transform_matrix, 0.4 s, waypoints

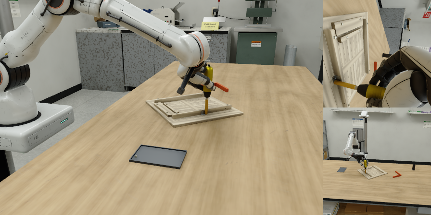R 730 259 889, 50 62 -60, -77 63 1, 24, tips 21 44 176, 34 90 178, 8 88 178, -14 61 80, -31 59 73. Base. Camera 858 -742 1167, -28 90 -34, 96 29 -1
matrix: -0.385 -0.773 0.504 0.730 -0.456 0.634 0.625 0.259 -0.803 0.011 -0.596 0.889; gripper: 0.024; thumb: 0.021 0.044 0.176; index: 0.034 0.090 0.178; middle: 0.008 0.088 0.178; ring: -0.014 0.061 0.080; little: -0.031 0.059 0.073
base: 0.000 0.000 0.000

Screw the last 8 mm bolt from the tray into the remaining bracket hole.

matrix: -0.385 -0.773 0.504 0.730 -0.460 0.634 0.622 0.259 -0.800 0.008 -0.600 0.883; gripper: 0.010; thumb: 0.027 0.079 0.163; index: 0.031 0.074 0.172; middle: 0.008 0.072 0.170; ring: -0.014 0.062 0.079
